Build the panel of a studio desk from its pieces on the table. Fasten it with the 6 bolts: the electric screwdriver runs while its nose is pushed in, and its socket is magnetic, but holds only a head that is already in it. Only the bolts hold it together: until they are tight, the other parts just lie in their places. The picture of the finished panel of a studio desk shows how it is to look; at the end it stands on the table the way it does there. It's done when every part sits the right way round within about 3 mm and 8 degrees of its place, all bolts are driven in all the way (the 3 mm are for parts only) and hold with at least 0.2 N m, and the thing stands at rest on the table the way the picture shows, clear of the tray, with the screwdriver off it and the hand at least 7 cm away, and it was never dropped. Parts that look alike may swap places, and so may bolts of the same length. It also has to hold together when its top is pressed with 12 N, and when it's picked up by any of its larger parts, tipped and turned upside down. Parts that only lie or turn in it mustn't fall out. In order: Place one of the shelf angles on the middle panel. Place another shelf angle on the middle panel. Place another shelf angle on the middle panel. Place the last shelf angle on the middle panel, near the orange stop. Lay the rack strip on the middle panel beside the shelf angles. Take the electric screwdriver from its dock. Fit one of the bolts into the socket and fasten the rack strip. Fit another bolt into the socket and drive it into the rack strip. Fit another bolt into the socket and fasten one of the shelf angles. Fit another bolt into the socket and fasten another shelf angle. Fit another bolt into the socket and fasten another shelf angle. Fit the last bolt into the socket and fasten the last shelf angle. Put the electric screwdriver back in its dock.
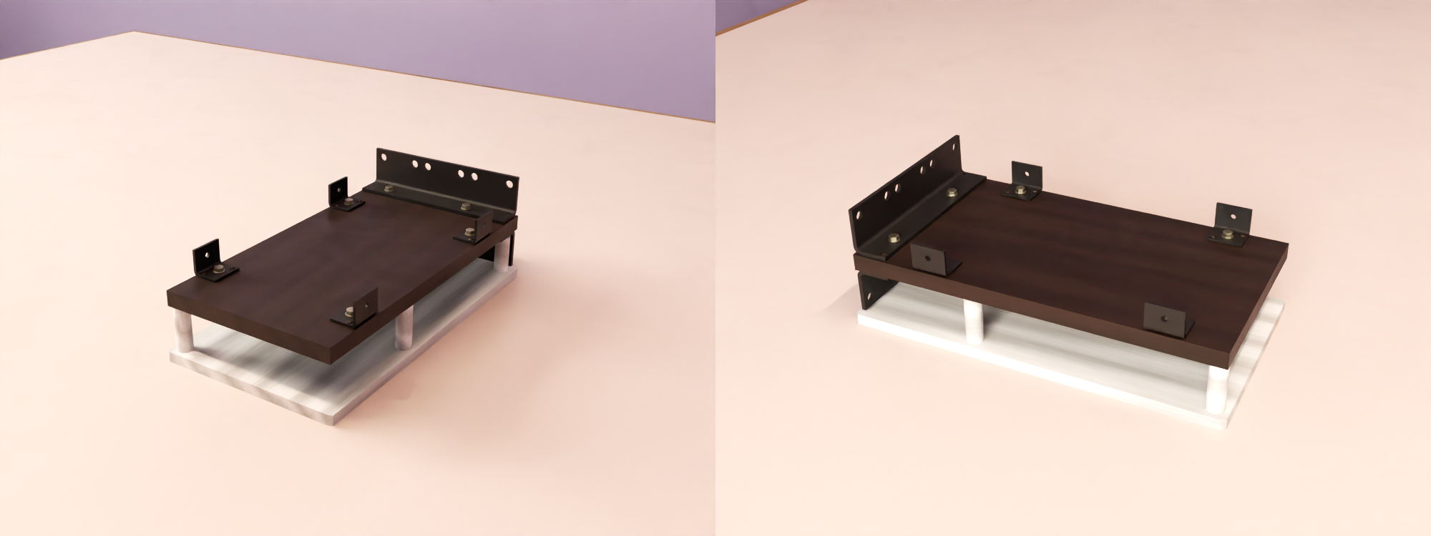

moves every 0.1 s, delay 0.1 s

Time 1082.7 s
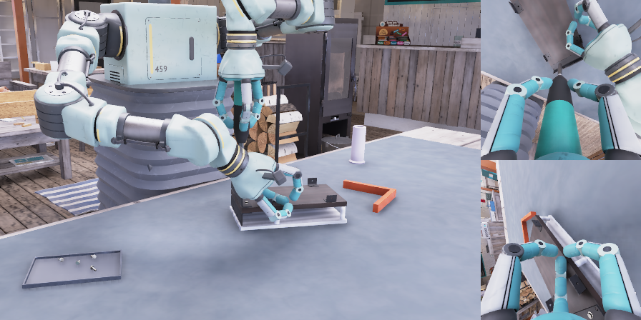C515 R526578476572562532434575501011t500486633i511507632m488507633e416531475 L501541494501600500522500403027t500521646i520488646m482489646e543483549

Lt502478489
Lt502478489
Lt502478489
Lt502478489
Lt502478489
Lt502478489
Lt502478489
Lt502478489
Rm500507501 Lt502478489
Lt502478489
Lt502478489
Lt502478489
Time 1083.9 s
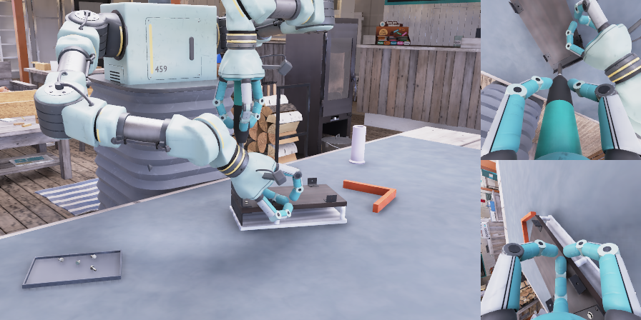C515 R526578476572562532434575501011t500486633i511507632m488507632e417531475 L501541494501600500522500403027t500521646i520488646m482489646e543483549

Lt502478489
Lt502478489
Rm500508502 Lt502478489m530514481
Lt502478489
Lt502478489
Lt502478489
Lt502478489
Lt502478489
Rm500507503 Lt502478489
Lt502478489
Lt502478489
Lt502478489
Lt502478489
Lt502478489
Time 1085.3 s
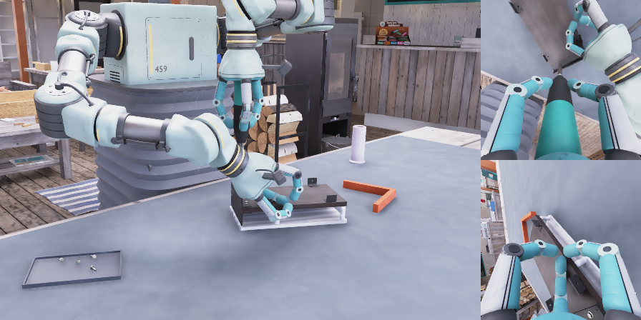C515 R526578476572562532434575501011t500486633i511507632m488507633e416531475 L501541494501600500522500403027t500521646i520488646m482489646e543483549

Rm499508502 Lt502478489
Lt502478489
Lt502478489
Lt502478489
Lt502478489
Lt502478489
Lt502478489
Lt502478489
Lt502478489
Lt502478489
Lt502478489
Lt502478489
Lt502478489
Lt502478489
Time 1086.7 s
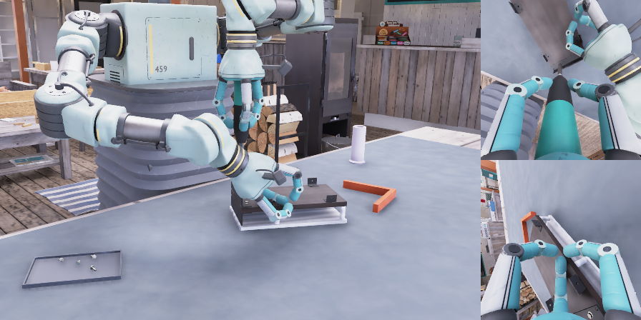C515 R526578476572562532434575501011t500486633i511507632m488507633e416531475 L501541494501600500522500403027t500521646i520488646m482489646e543483549

Rm500507501 Lt502478489
Lt502478489
Lt502478489
Lt502478489
Lt502478489
Lt502478489
Rm499507502 Lt502478489
Lt502478489
Lt502478489
Lt502478489
Lt502478489
Lt502478489
Rm500507503 Lt502478489
Lt502478489
Lt502478489
Lt502478489
Lt502478489
Lt502478489
Lt502478489
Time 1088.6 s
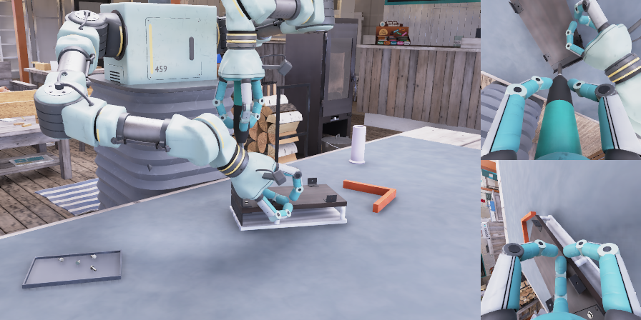C515 R526578476572562532434575501011t500486633i511507632m488507633e416531475 L501541494501600500522500403027t500521646i520488646m482489646e543483549

Lt502478489
Rm499508502 Lt502478489
Lt502478489
Lt502478489
Lt502478489
Lt502478489
Lt502478489
Lt502478489
Lt502478489
Lt502478489
Lt502478489
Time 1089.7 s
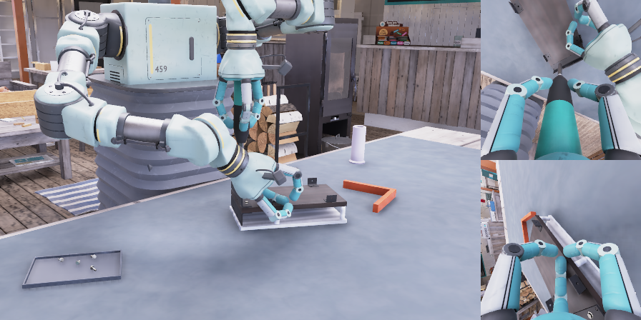C515 R526578476572562532434575501011t500486633i511507632m488507633e416531475 L501541494501600500522500403027t500521646i520488646m482489646e543483549

Lt502478489
Lt502478489
Rm500507501 Lt502478489
Lt502478489
Lt502478489
Lt502478489
Lt502478488
Lt502478488
Rm500507502 Lt502478489
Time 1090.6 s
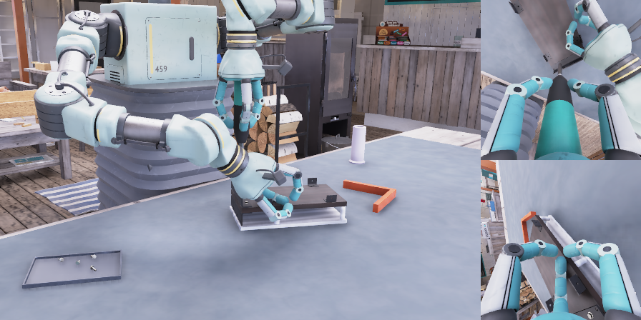C515 R526578476572562532434575501011t500486633i511507632m488507632e417531475 L501541494501600500522500403027t500521646i520488646m482489646e543483549

Lt502478489
Lt502478489
Lt502478488i466517476
Lt502478488
Lt502478489
Lt502478489
Rm500507503 Lt502478489
Lt502478489
Lt502478489
Lt502478489
Lt502478489
Rm499508502 Lt502478489
Lt502478489
Lt502478489
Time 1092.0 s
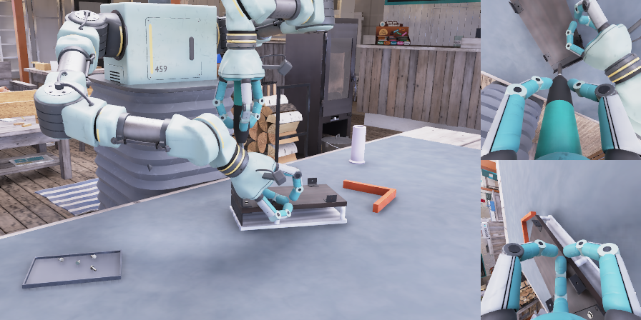C515 R526578476572562532434575501011t500486633i511507632m488507633e416531475 L501541494501600500522500403027t500520646i520488646m482489646e543483549

Lt502478489
Lt502478489
Lt502478489
Lt502478488
Lt502478488
Lt502478489
Lt502478489
Lt502478488
Lt502478488
Lt502478489
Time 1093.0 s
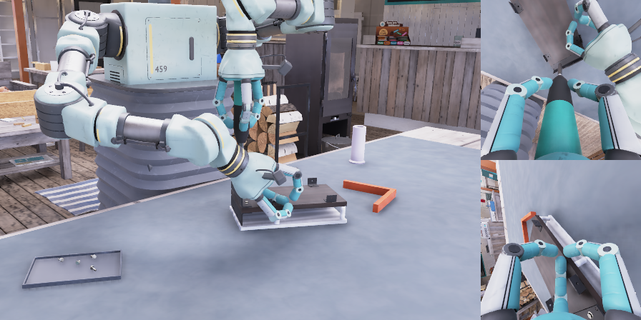C515 R526578476572562532434575501011t500486633i511507632m488507633e416531475 L501541494501600500522500403027t500520646i520488646m482489646e543483549

Lt502478489
Lt502478488
Rm500507501 Lt502478488
Lt502478488
Lt502478489
Lt502478488
Lt502478488
Lt502478488
Lt502478488
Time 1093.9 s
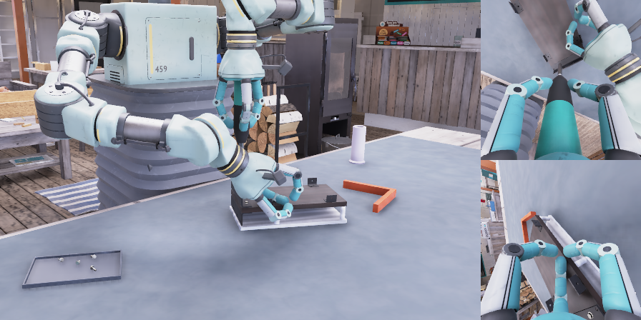C515 R526578476572562532434575501011t500486633i511507632m488507632e417531475 L501541494501600500522500403027t500520646i520488646m482489646e543483549

Rm499507502 Lt502478488
Lt502478488
Lt502478488
Lt502478488
Lt502478488
Lt502478488
Rm500507503 Lt502478488m530514480
Lt502478488
Lt502478488
Lt502478488
Lt502478488
Lt502478488
Lt502478488
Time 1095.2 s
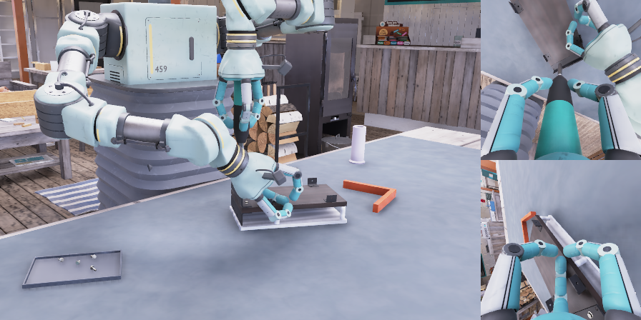C515 R526578476572562532434575501011t500486633i511507632m488507633e416531475 L501541494501600500522500403027t500520646i520488646m482489646e543483549

Lt502478488
Rm499508502 Lt502478488
Lt502478488
Lt502478488
Lt502478488
Lt502478488
Lt502478488
Lt502478488
Lt502478488
Lt502478488
Lt502478488
Lt502478488
Lt502478488
Lt502478488
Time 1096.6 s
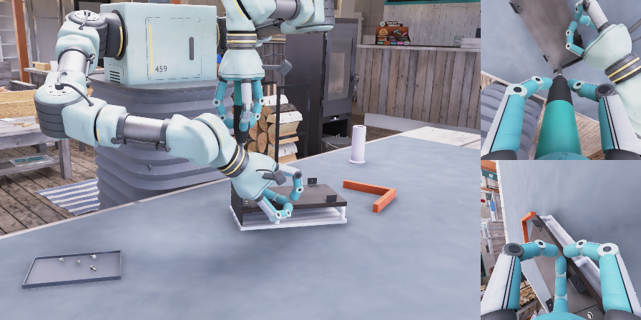C515 R526578476572562532434575501011t500486633i511507632m488507633e416531475 L501541494501600500522500403027t500520646i520488646m482489646e543483549

Rm500507501 Lt502478488
Lt502478489
Lt502478489
Lt502478488
Rm500507502 Lt502478488
Lt502478488
Lt502478489
Lt502478489
Lt502478488
Lt502478488
Lt502478488
Lt502478489
Lt502478489
Lt502478489
Lt502478488
Rm500507503 Lt502478488
Lt502478489
Lt502478489
Lt502478489
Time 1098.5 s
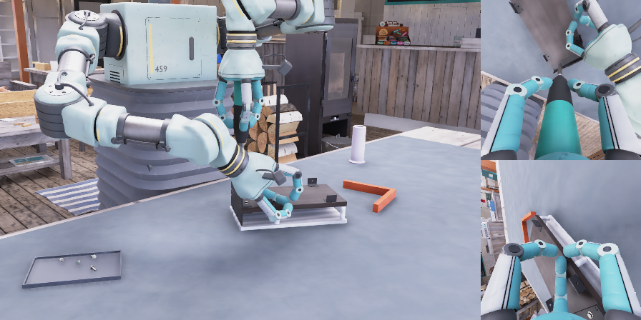C515 R526578476572562532434575501011t500486633i511507632m488507633e416531475 L501541494501600500522500403027t500520646i520488646m482489646e543483549

Lt502478488
Lt502478488
Lt502478489
Lt502478489
Rm499508502 Lt502478489
Lt502478488
Lt502478488
Lt502478489
Lt502478489
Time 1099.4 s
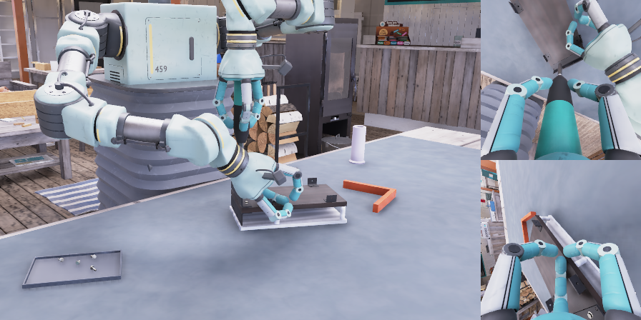C515 R526578476572562532434575501011t500486633i511507632m488507633e416531475 L501541494501600500522500403027t500520646i520488646m482489646e543483549

Lt502478489
Lt502478488
Lt502478488
Rm500507501 Lt502478489
Lt502478489
Lt502478489
Lt502478488
Lt502478488
Lt502478489
Lt502478489
Rm500507502 Lt502478489
Lt502478489
Lt502478489
Lt502478489
Lt502478488
Lt502478488
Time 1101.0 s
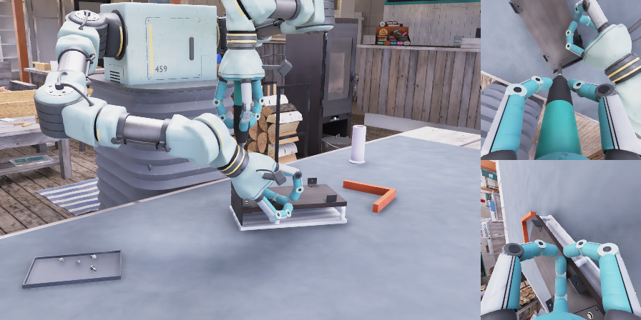C515 R526578476572562532434575501011t500486633i511507632m488507633e417531475 L501541494501600500522500403027t500520646i520488646m482489646e543483549

Rm500507503 Lt502478489
Lt502478489
Lt502478489
Lt502478489
Lt502478489
Lt502478489
Rm499508502 Lt502478488
Lt502478488
Lt502478489
Lt502478489
Lt502478489
Lt502478489
Lt502478489
Lt502478489
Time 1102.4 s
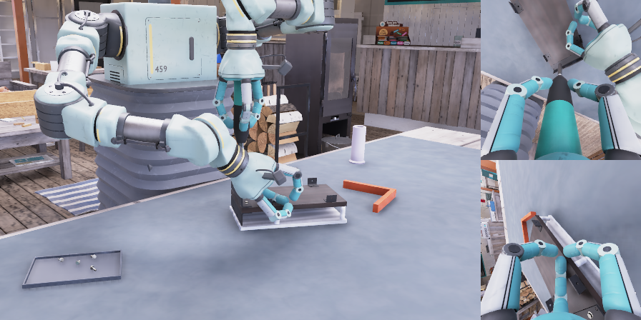C515 R526578476572562532434575501011t500486633i511507632m488507633e416531475 L501541494501600500522500403027t500520646i520488646m482489646e543483549

Lt502478488
Lt502478488
Lt502478489
Rm500507501 Lt502478489
Lt502478489
Lt502478489
Lt502478489
Lt502478489
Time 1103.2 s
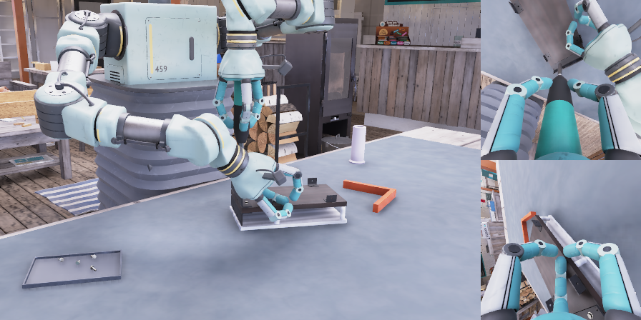C515 R526578476572562532434575501011t500486633i511507632m488507632e417531475 L501541494501600500522500403027t500520646i520488646m482489646e543483549

Lt502478488
Rm499507502 Lt502478488
Lt502478489
Lt502478489
Lt502478489
Lt502478489
Lt502478489
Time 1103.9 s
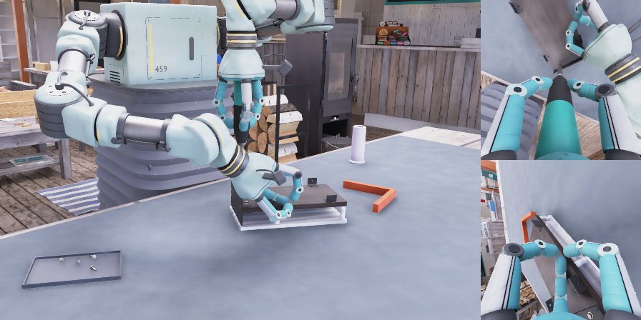C515 R526578476572562532434575501011t500486633i511507632m488507632e417531475 L501541494501600500522500403027t500520646i520488646m482489646e543483549

Lt502478488
Rm500507503 Lt502478488
Lt502478489
Lt502478489
Lt502478489
Lt502478489
Lt502478489
Lt502478489
L500499501t502478488
L500500501t502478488
Rm499508502 L500501501t502478489
L501501501t502478489
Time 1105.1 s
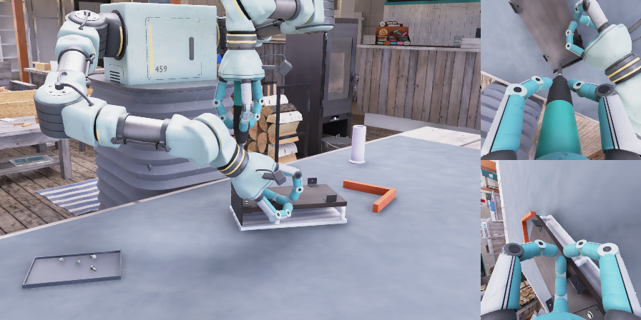C515 R526578476572562532434575501011t500486633i511507632m488507633e416531475 L501541494501600500522500403027t500520646i520488646m482489646e543484549

L501501501t502478489
L500501501t502478489
L500500501t502478489
L500500501t502478489
L500500501t502478489
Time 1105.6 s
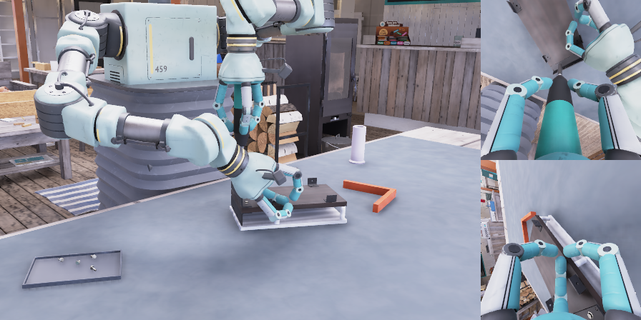C515 R526578476572562532434575501011t500486633i511507632m488507633e416531475 L501542493501600500522500403027t500520646i520488646m482489646e543484549

L500500501t502478489
Lt502478488
Lt502478488
Rm500507501 Lt502478488
Lt502478488
Lt502478489
Rm500507502 Lt502478489
Lt502478488
Lt502478488
L500499501t502480490i469516480m527513483
L500500502499500500500t501491496i485508493m513506494
L500501503t500501500i500500501m500500501
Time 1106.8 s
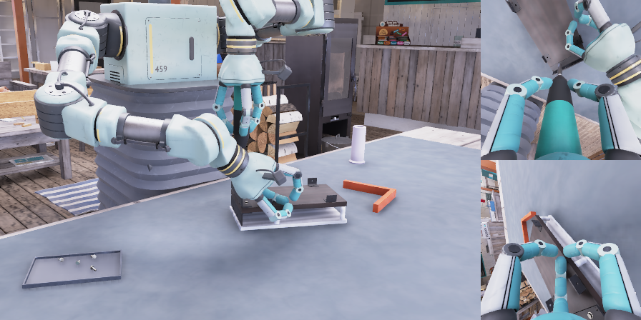C515 R526578476572562532434575501011t500486633i511507632m488507632e417531475 L501543493501600500522500403027t500520646i520488646m482489646e543485549

L500500503498500500500t500502500i501499500m499499500
hold
L500498502
L501495503
L501492503
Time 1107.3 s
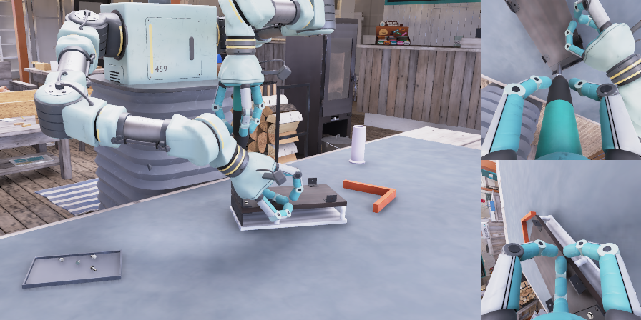C515 R526578476572562532434575501011t500486633i511507632m488507632e417531475 L500543494501600499522498403033t500523646i523487647m480488647e544485549

L501490503501500501500
L501491502m501501499
Li498501499
hold
hold
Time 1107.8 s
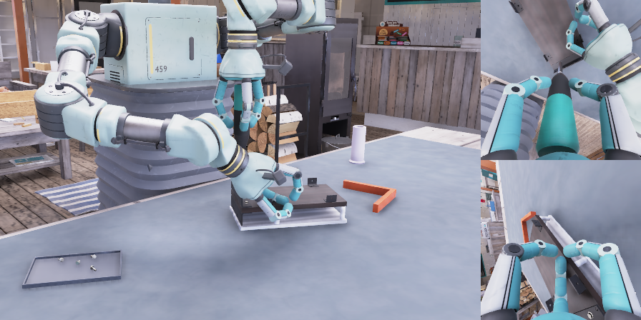C515 R526578476572562532434575501011t500486633i511507632m488507632e417531475 L501540494500600500522500403033t500523646i523487647m480488646e544483550

Lt500490497i487507495m512507495
Lt500482492i477513488m523513488
Rm500507503 Lt500477488i472516482m528516482
Li473516483
L500498502t500479489
hold
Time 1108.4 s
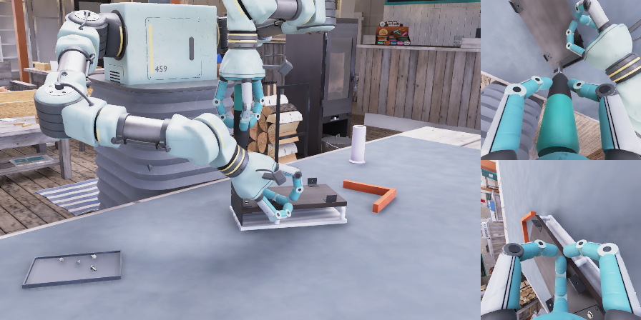C515 R526578476572562532434575501011t500486633i511507632m488507633e417531475 L501541494500600500522500403027t500520645i521488646m482489645e544483550

hold
hold
Rm499508502
hold
hold
Li472515483
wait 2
L500499501
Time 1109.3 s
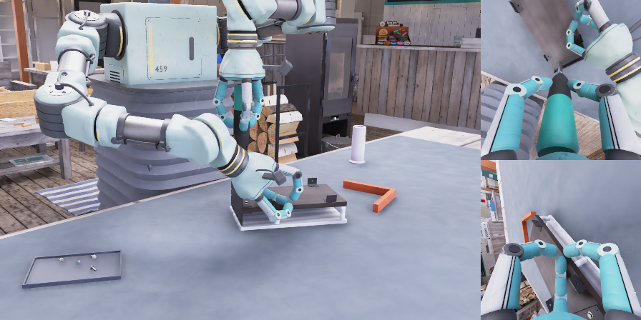C515 R526578476572562532434575501011t500486633i511507632m488507633e416531475 L501541494500600500522500403027t500520646i520488646m481490646e544483550

L500501502
L500502502
Rm499507501 L500503502
L501503501
L501503501
Lm527515483
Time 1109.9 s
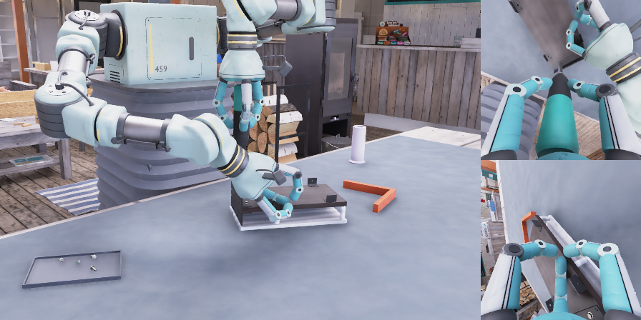C515 R526578476572562532434575501011t500486633i511507632m488507632e417531475 L501541494500600499522499403027t500520645i520488646m482490645e544484550

hold
Rm500507502 L500502502500501500500
hold
Rm500507503
L500502501
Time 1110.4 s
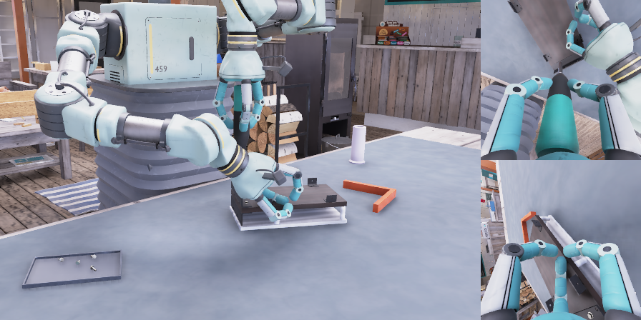C515 R526578476572562532434575501011t500486633i511507632m488507632e417531475 L501541494500600499522499402027t500520645i520488646m482489645e544484550

hold
L500503501
hold
L501503501500501500500
hold
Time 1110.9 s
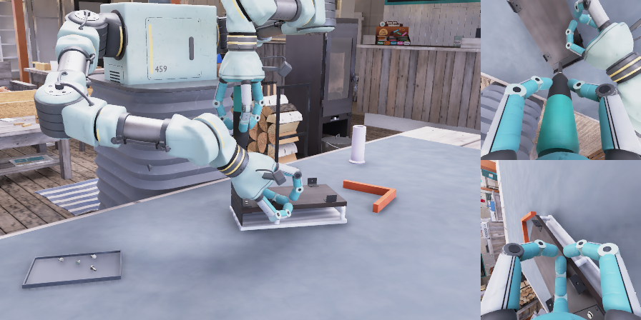C515 R526578476572562532434575501011t500486633i511507632m489507633e417531475 L501541494500600499521499402027t500520645i520488646m482489645e544484550

Rm499507502
hold
Li472515483
hold
hold
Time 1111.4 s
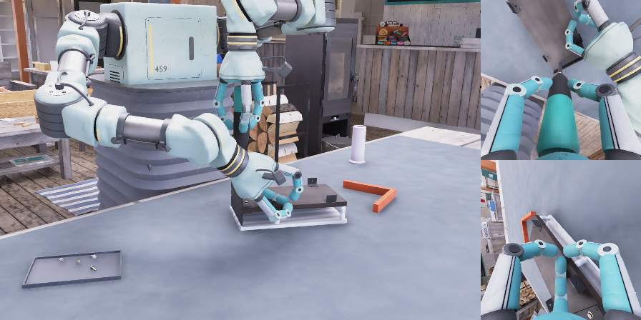C515 R526578476572562532434575501011t500486633i511507632m488507633e417531475 L501542494500600499521499402027t500520645i520488646m482489645e544484550

L501502502500501500500
Rm499508502
hold
hold
L500502501
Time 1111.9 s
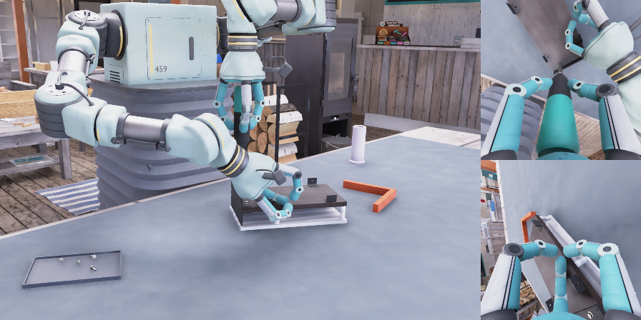C515 R526578476572562532434575501011t500486633i511507632m488507633e417531475 L501542494500600499520499402027t500520645i520488646m482489645e545484550

Lm527514483
hold
L500502502500501500500
hold
hold
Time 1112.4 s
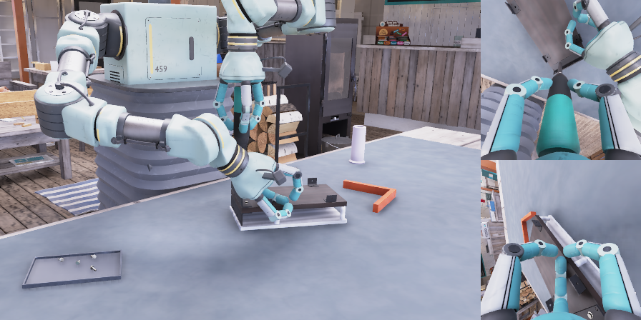C515 R526578476572562532434575501011t500486633i511507632m488507633e417531475 L501542494500600499519499402027t500520645i520488646m482489645e544484550

Rm499507502
hold
L500502501
hold
L500502501500501500500i472514484
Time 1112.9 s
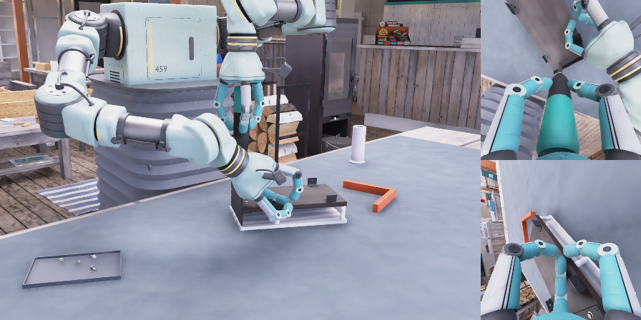C515 R526578476572562532434575501011t500486633i511507632m488507633e417531475 L501542494500600499519499402027t500520645i520488646m482489645e545484550

hold
hold
hold
hold
hold
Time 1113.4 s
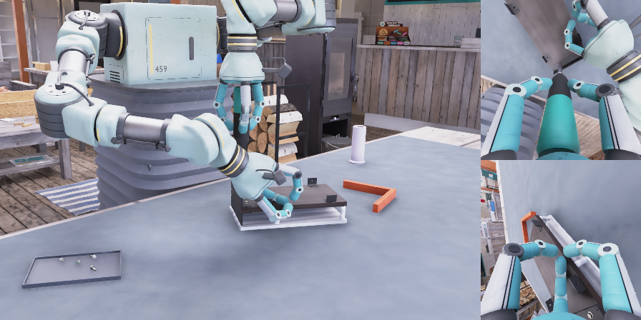C515 R526578476572562532434575501011t500486633i511507632m488507633e417531475 L501542494500600499518499402027t500520645i519487646m481490645e544484550

L500502502500501500500i479522485m531508483
Lm531507483
Li478522484
L501502502i478522484m531506483
R500499501500500500500 L500499501500500500500i482526485m533503483
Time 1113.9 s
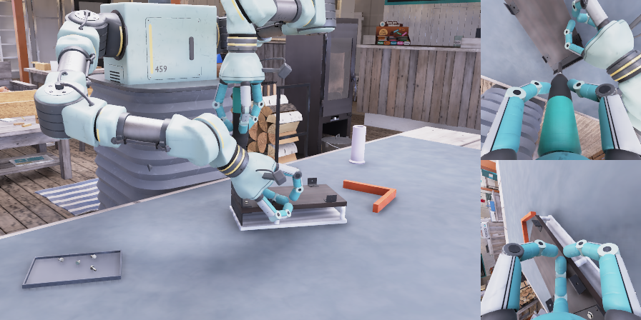C515 R526578476572562532434575501011t500486633i511507632m488507633e417531475 L501542494500600499518499402027t500520645i514482645m478495645e544484550

Li483526485
Li484528485m535502482
Lt499480489i475521483m528507484
Li469516483m521510487
Rm500504501 Li465512483m516513489
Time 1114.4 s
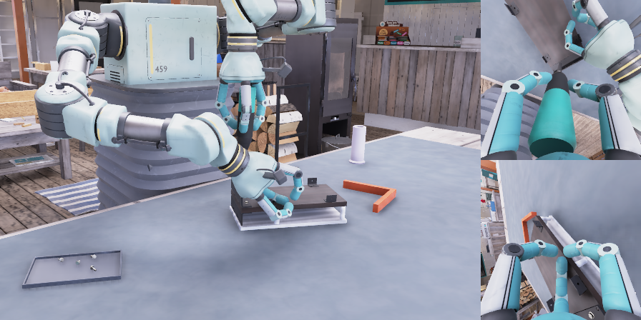C515 R526578476572562532434575501012t500486633i511507632m488509633e417531475 L501542494500600499518499402028t500519645i529492646m491487643e544484550

Lt500481490i464512482
Lm516514488
Rm500503501 Lm518513487
R499501501 Lt500485493i471512486m515511490
R499505501 L498499501t500489496i477510491m511507494
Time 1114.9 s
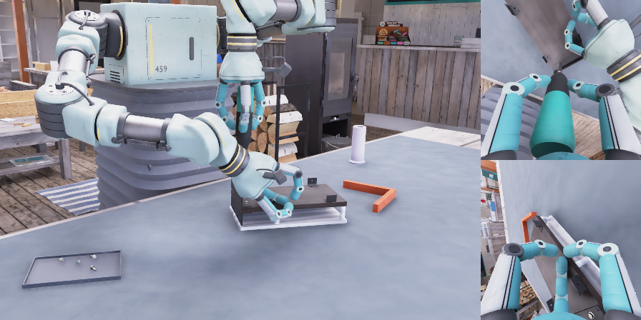C515 R526578476572562532434575501011t500486633i511507632m488509633e417531475 L501542494500600499518499402027t500519645i525488646m486489645e544484550

R499507501m500502501 L496498501t500493497i482508493m508504496
Lt500494498i485506495m506501498
R500506502 Lt500496498i491504497m504501498
Lt500499499i498501499m502501499
Rm501506501 Lt500501500i501500500m500500499
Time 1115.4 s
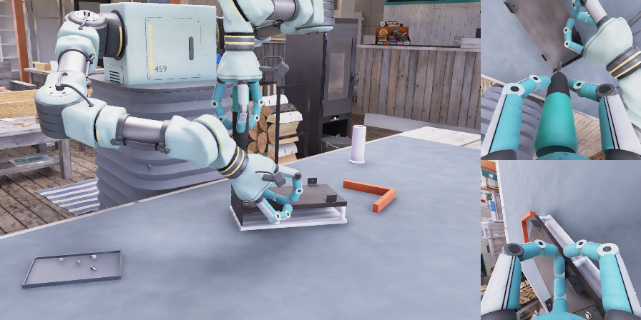C515 R526579476571562532434575501011t500486633i511507632m487505632e417531475 L499541494500600499518499402029t500521646i524487646m483489646e544484549

R501504502m502507501 L500499501t500502500i502500500m499499500
Lt500503500i502499500m498499500
Rm502508502 Lt500502500
hold
Rm502508502 Lt500502500i499500500m496498500
Rm503509502 L501499501t500503501i497501500m496498501
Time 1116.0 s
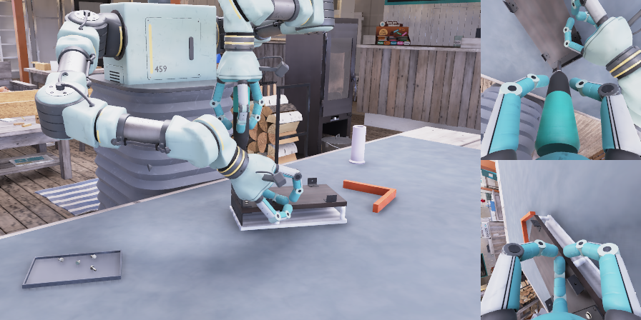C515 R526579476571562532434575502011t500486633i511507632m487505632e417531475 L499541494500600499518499402035t500524646i527486646m481488645e544484549

L503499502m496499501
Rm503509502 L504500503i499499500
Rm503509502 L505501503t500497499i496501499m503503499
L504502502t500499500i498500500m499500500
Rm503509502 L503504501m499500500
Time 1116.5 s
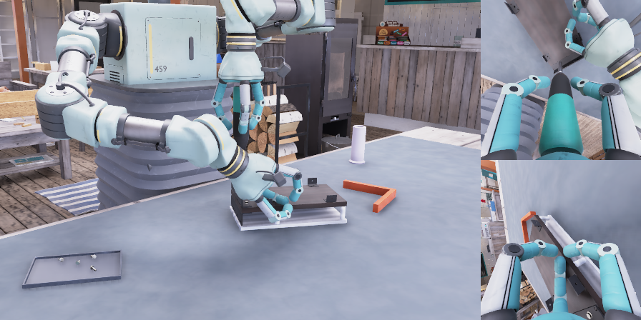C515 R526579476571562532434575502011t500486633i511507632m488506632e417531475 L501542494500600499518499402036t500526646i523486646m479488646e544484550

Rm503510502 L501506501t500503501i501499501m497498501
L500506501
L500505502t500502500i501500500
hold
hold
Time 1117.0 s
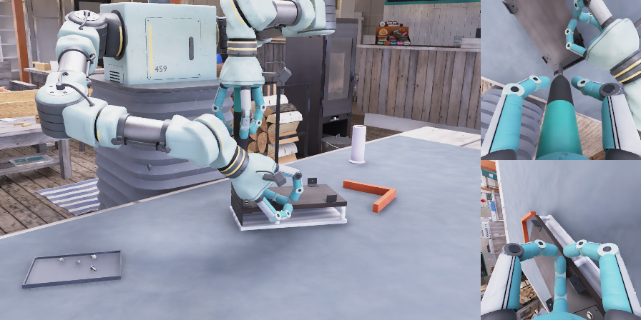C515 R526578476571562532434575502011t500486633i511507632m488506633e417531475 L501544495500600499518499402039t500528647i524486647m476486647e545486550

Rm503510502 L501501501
Lt500495500i496502500m504503500
hold
Lt500495500i496502500m505503500
Lt500495500i498501500m505503500
Rm503510502 Lt500498499i498501499m502501499
Lt500497498i495503498m505502498
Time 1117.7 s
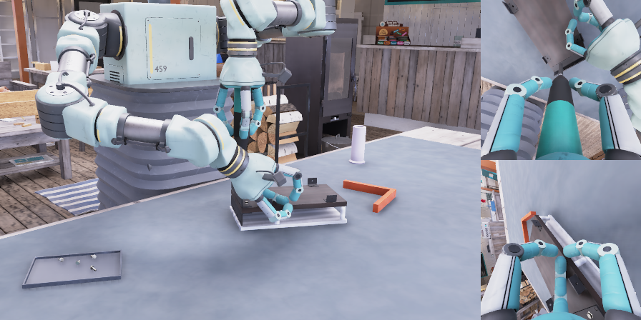C515 R526578476571562532434575502011t500486633i511507632m488506633e417531475 L501544495500600499518499402031t500523646i521488647m480488647e545486550

Rm503511502 Lt500497498
hold
hold
hold
hold
hold
hold
hold
Lm504503498
hold
Rm502511502
Lm504502498
hold
hold
hold
hold
hold
hold
hold
hold
hold
hold
hold
hold
hold
hold
hold
hold
hold
hold
hold
Rm503511502
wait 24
Rm502511503
hold
hold
hold
hold
hold
hold
hold
hold
Rm502511502
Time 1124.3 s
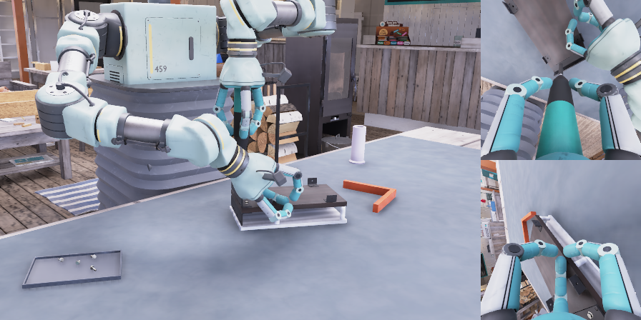C515 R526578476571562532434575502011t500486633i511507632m488507633e417531475 L501544495500600499518499402031t500523646i521488647m480489647e545486550

hold
hold
hold
hold
hold
hold
hold
hold
hold
hold
hold
hold
hold
hold
hold
hold
hold
Rm502510502
Li495503498
hold
hold
hold
hold
hold
hold
hold
hold
hold
hold
hold
hold
hold
hold
hold
hold
hold
hold
hold
hold
hold
hold
hold
hold
Rm502511502
hold
hold
hold
hold
hold
hold
hold
hold
hold
hold
hold
hold
Rm502510503
hold
hold
hold
hold
hold
hold
Rm502511502
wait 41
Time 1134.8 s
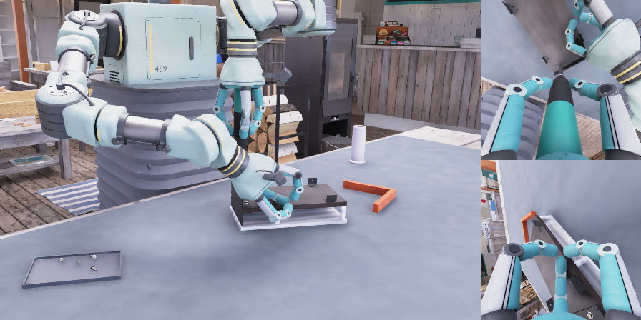C515 R526578476571562532434575502011t500486633i511507632m488507633e417531475 L501544495500600499518499402031t500523646i521488647m480489647e545486550

hold
hold
hold
hold
hold
hold
hold
hold
hold
hold
hold
hold
hold
hold
hold
hold
hold
hold
hold
hold
hold
hold
hold
hold
hold
hold
hold
hold
hold
hold
hold
hold
Rm501510502
hold
hold
hold
hold
Rm502510502
hold
hold
hold
hold
hold
hold
Rm502510503
hold
hold
hold
hold
hold
hold
hold
hold
hold
hold
hold
hold
hold
Rm502511502
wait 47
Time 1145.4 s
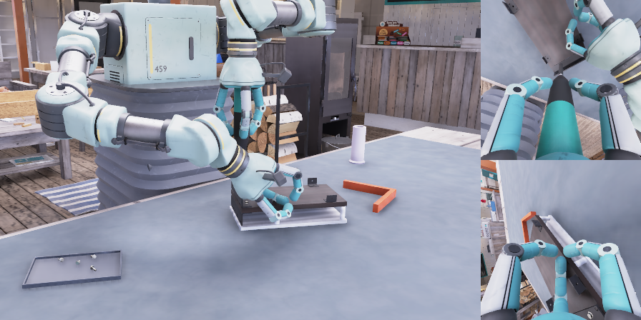C515 R526578476571562532434575502011t500486633i511507632m488507633e417531475 L501544495500600499518499402031t500523646i521488647m480489646e545486550

hold
hold
hold
hold
hold
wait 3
